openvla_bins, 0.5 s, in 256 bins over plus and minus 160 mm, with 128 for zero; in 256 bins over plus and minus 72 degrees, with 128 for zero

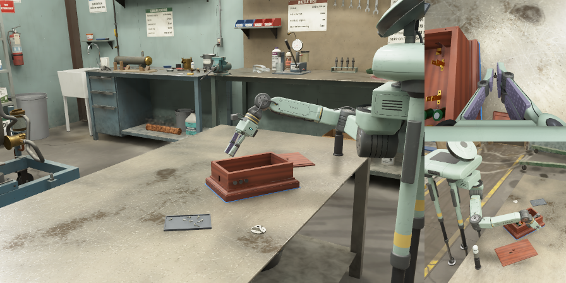R 80 42 1699, -53 85 -2, -30 -17 94, 6. Base. Camera 1359, -3 -96 -27

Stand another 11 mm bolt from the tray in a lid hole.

164 130 214 143 150 82 1 128 128 128
